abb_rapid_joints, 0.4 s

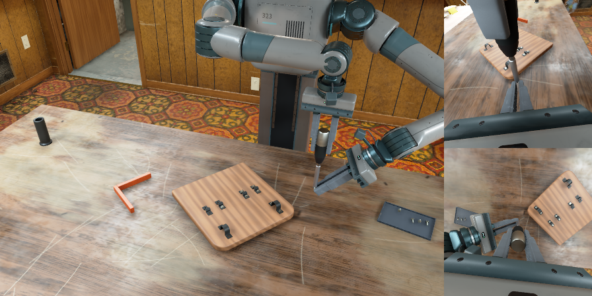R joints 96 -11 -91 74 -84 90 88, 545 213 231, -1 0 -100, -4 -100 0, 31. L joints 38 63 -54 111 98 -49 134, 541 225 79, 18 -72 -67, -97 -25 1, 7. Torso joints 692. Base. Camera 1486 259 857, -77 -28 -57, -33 94 -1
T_ROB_R: MoveAbsJ [95.8,-11.5,-90.6,73.9,-84.0,89.9,87.8], vmax, fine, tool0;
T_ROB_R: g_MoveTo 31.4;
T_ROB_L: MoveAbsJ [38.2,62.9,-53.7,111.5,98.5,-49.4,133.6], vmax, fine, tool0;
T_ROB_L: g_MoveTo 7.4;
Set_torso [692.4];
Set_base [0.0,0.0,0.0];

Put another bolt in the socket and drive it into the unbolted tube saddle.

T_ROB_R: MoveAbsJ [97.2,-4.1,-89.6,79.9,-82.9,91.2,86.6], vmax, fine, tool0;
T_ROB_R: g_MoveTo 22.0;
T_ROB_L: MoveAbsJ [38.1,63.2,-53.6,111.4,98.8,-49.4,133.2], vmax, fine, tool0;
T_ROB_L: g_MoveTo 8.7;
